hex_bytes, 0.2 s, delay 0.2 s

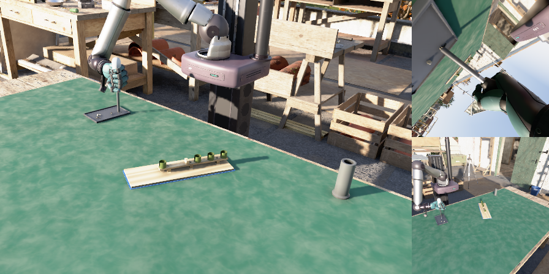R -310 472 1320, -6 3 -100, 100 5 -6, 0, tips 35 65 102, 20 38 68, 5 37 68, -9 32 64, -22 31 61. Base. Camera 604, 2 44 90, 100 -5 0

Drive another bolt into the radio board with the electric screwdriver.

7FC80A7F29168007EFFFF800800800800800800800800800800800800800800800800800800
